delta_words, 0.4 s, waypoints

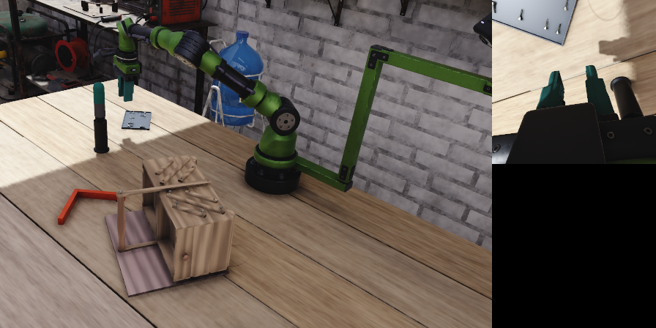R -333 569 1398, -6 100 6, 61 8 -79, 29. Camera 708, 6 49 87, 99 -12 0

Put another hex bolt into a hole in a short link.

R left 24 down 82 away 54 tipnear 4 cw 28 tipright 2
